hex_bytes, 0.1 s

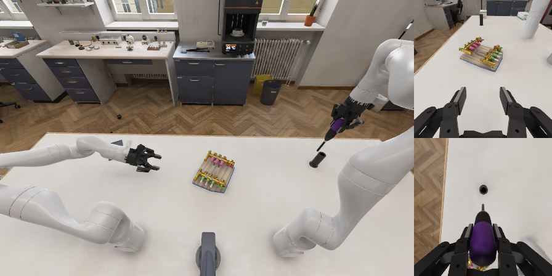R 598 494 533, 0 100 0, 21 0 -98, 35. L -260 685 464, 87 50 6, 6 0 -100, 60. Camera 826, 0 73 68, 100 0 0

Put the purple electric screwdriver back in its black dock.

8C67F98218007F38D1FFE8008008008008008004BF
